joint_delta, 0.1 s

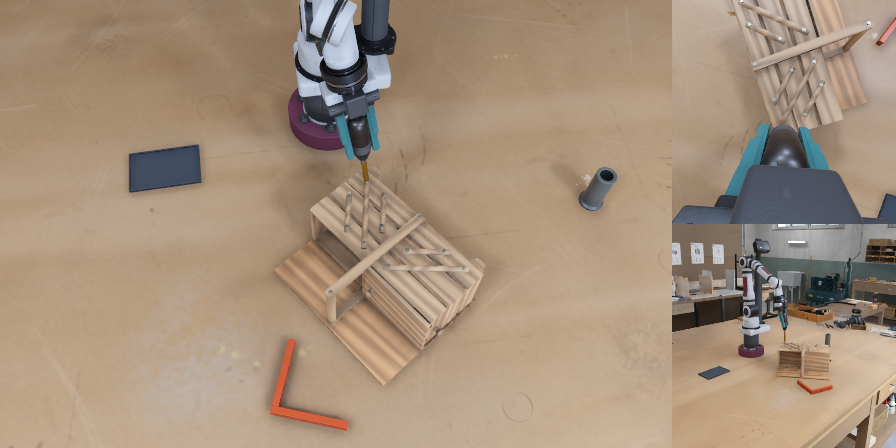R joints 2 -14 132 -5 61 -36, 265 29 249, 18 16 -97, 20 -97 -12, 33. Camera 879 -82 1090, -49 5 -87, 13 99 -1

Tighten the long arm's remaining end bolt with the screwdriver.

R500503504504492500467
